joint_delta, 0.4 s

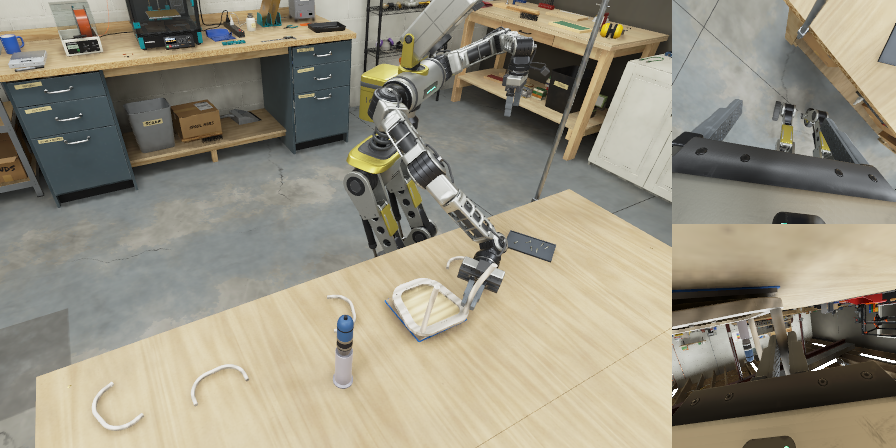R joints 75 40 -123 56 35 -88 -51, 502 -567 67, 3 -96 -27, 100 5 -6, 13. L joints 116 59 -92 124 108 -97 66, 352 214 302, 9 -1 -100, 0 -100 1, 110. Torso joints 389. Base. Camera 620 -1421 907, -42 68 -60, 84 54 2

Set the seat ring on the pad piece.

R502514498521495494507488 L500500500501500500501500 B500500500
